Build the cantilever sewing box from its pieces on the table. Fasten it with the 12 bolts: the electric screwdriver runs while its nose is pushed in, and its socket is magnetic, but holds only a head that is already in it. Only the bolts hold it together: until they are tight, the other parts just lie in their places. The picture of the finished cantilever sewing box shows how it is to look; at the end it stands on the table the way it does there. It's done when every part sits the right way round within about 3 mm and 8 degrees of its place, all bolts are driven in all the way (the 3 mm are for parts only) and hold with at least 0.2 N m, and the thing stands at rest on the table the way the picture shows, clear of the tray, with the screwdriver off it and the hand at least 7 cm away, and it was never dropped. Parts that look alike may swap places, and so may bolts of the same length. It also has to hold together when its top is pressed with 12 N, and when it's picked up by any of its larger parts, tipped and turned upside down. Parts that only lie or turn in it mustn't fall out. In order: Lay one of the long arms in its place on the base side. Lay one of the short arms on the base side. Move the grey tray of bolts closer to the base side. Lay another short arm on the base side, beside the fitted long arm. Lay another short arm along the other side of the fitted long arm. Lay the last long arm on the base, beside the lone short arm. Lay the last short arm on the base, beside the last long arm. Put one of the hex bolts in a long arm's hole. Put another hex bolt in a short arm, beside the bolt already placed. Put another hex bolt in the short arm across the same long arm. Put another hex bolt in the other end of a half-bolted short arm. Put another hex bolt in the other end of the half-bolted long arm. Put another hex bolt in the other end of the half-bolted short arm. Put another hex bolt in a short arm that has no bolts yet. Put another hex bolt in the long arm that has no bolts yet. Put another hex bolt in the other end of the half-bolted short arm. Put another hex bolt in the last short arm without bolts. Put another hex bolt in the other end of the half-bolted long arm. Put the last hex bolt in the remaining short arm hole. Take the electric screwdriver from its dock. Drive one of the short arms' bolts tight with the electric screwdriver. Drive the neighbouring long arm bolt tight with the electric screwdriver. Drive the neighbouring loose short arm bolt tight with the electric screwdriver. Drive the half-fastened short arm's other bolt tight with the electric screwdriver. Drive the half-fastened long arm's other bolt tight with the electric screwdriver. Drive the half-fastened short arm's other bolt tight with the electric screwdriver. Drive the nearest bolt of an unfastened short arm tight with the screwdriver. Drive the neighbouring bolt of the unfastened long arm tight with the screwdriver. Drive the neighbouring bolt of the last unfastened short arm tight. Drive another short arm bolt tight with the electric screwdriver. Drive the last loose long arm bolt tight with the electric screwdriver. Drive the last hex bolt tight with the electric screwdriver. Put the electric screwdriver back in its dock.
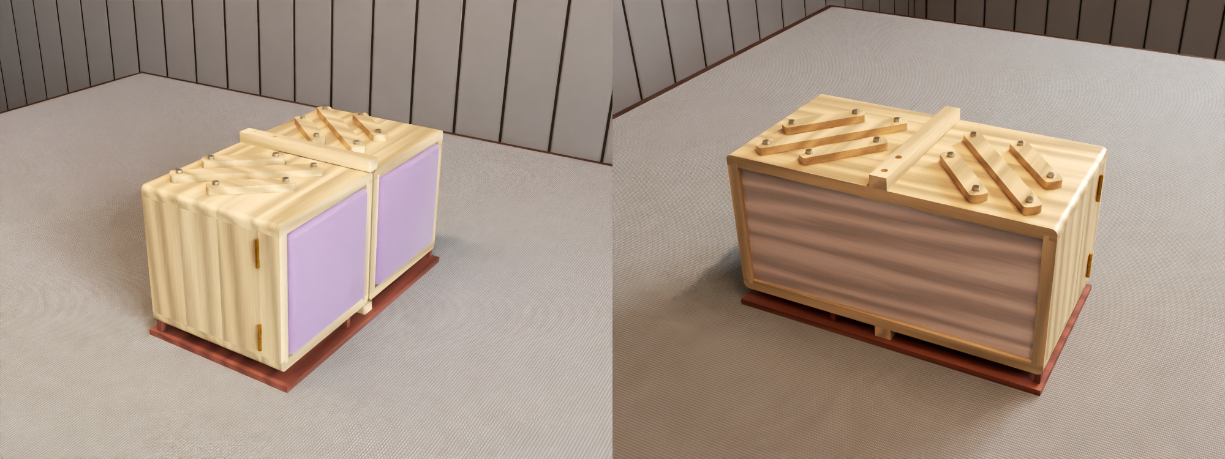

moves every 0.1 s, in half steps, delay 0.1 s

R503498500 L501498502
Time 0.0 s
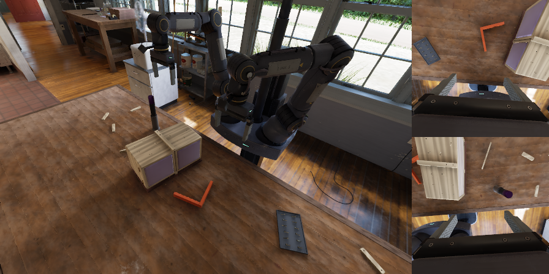C541 R455598457500600500423500563110e507544515 L529609378500600500422500563110e603544403

hold
hold
L503500500
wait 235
R501490502e500492500 L501490502
R501476502e500478500 L501476502e500478500
R501460502e500460500 L501460502e500460500
R501448502e500446500 L504448502e500446500
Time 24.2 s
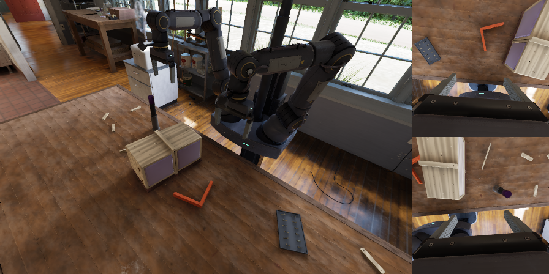C541 R455593457500600500423500563110e507539515 L529604378500600500422500563110e603540403

R503440500e500438500 L503440500e500438500
R503438500e498436501 L503440500e500436497
R503442500e497434503 L501442502e499434496
R503454503e497438503 L501452502e500438494
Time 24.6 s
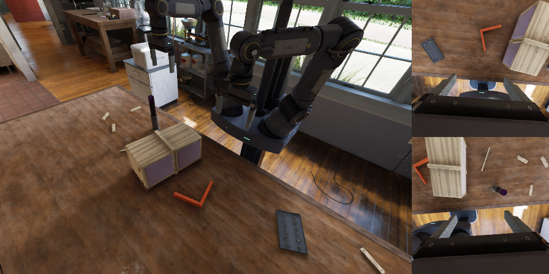C541 R455582457500600500423500563110e508532515 L529593378499600500422499563110e603532404

R503466500e495448504 L501466502e500450494
R503482500 L503484500
hold
hold
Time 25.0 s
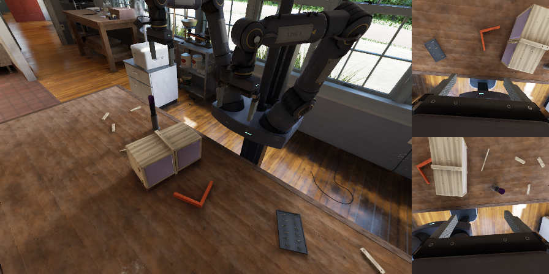C541 R455577457500600501423500563110e507523515 L529588378500600500422500563110e603524403

hold
hold
hold
hold
B500506500
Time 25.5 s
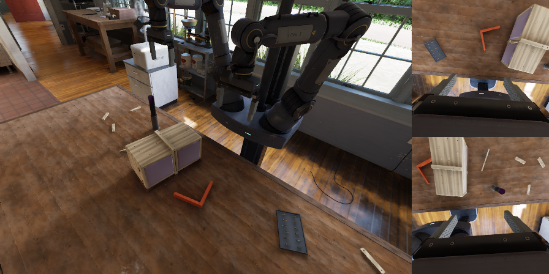C541 R455577457500600500423500563110e507523515 L529587378500600500422500563110e603524403

B500518500
B500534500
B500547500
B500555500
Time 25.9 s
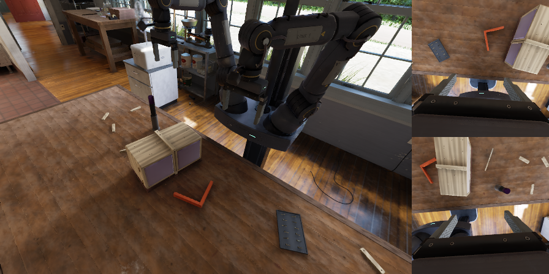C541 R465577449500600500423500563110e517523507 L538587370500600500422500563110e613524395

B500556499
B500552499
B500540500
B500527500
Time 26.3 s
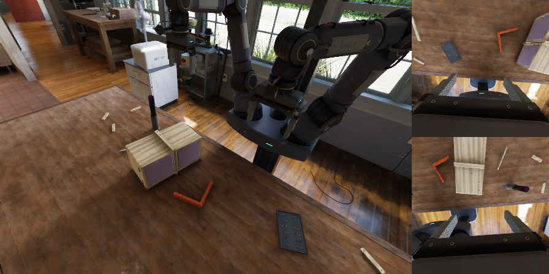C541 R480576436500600501423500563110e530523496 L554588358499600500423499563110e625524385

hold
hold
hold
hold
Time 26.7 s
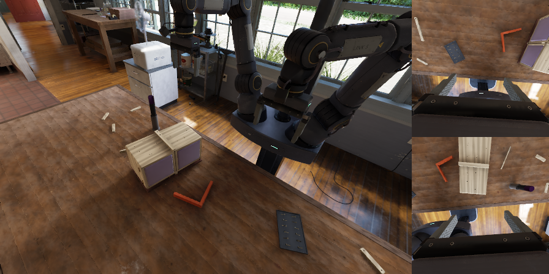C541 R482577435500600500423500564110e535523492 L556587356500600500423500563110e630524380

hold
hold
hold
hold
hold
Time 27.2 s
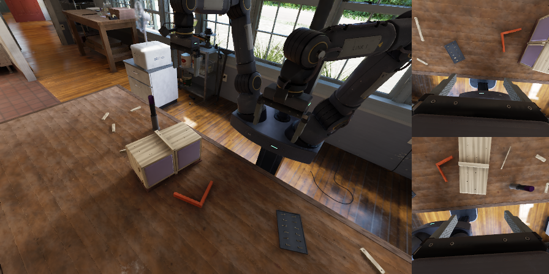C541 R483577434500600500423500563110e535523492 L557587356500600500423500563110e631524380

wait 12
L504502499500500500460
L508512491500500500460
L514524477500498500460
L525542462
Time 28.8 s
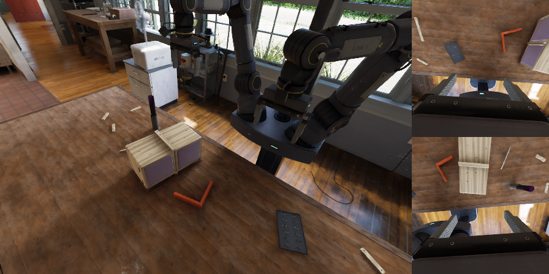C541 R483577434500600500423500563110e535523492 L557588355500600500423500563110e631524380

L531556451500498500460
L536564441500496500460
L535566437499496501460
L537570433499496501473
